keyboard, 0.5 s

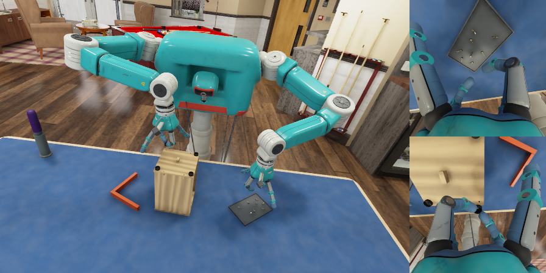R -83 476 647, 5 100 0, -57 3 82, 10, tips 0 -12 111, 88 0 115, 0 12 111, -88 0 116. L 260 612 598, 0 100 0, -90 0 -44, 24, tips 0 18 111, 96 0 108, 0 -19 111, -92 0 112. Base. Camera 695, 6 55 83, 99 -11 0

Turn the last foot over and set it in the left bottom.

R> a2 f10 q3 j2 x4
